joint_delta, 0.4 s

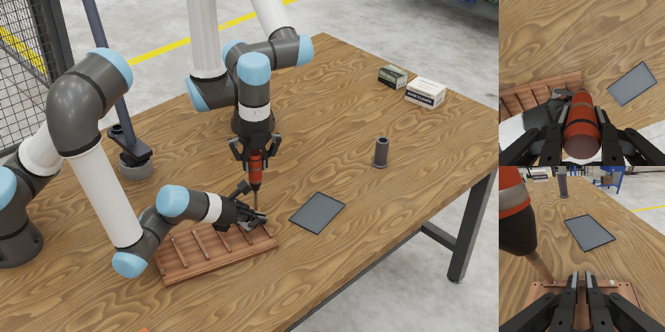R joints 29 41 124 211 54 150, 444 108 44, 22 80 -56, 96 -27 0, 10. L joints 21 -5 118 114 89 -8, 406 135 196, 1 -2 -100, 50 87 -1, 37. Camera 1312 -627 1140, -60 49 -63, 65 76 -2

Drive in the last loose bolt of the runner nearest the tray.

R501502500495502499501 L423528438450449422463
